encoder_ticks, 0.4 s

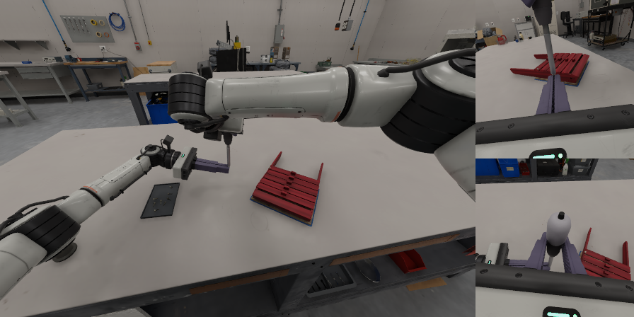R joints 112 -2 -97 82 -123 88 95, 610 47 229, 81 -14 -57, -17 -99 0, 29. L joints 62 28 -57 49 -41 75 -90, 600 61 87, 1 -98 -19, -100 -1 0, 2. Torso joints 217. Base. Camera 158 3 443, 82 3 -57, 4 -100 0
3319,2026,941,2980,654,3054,3124,29,2758,2368,1397,2606,1581,2902,1029,2,217,0,0,2048

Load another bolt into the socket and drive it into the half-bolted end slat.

3316,2020,940,2966,656,3051,3116,20,2757,2369,1399,2606,1584,2902,1028,0,217,0,0,2048
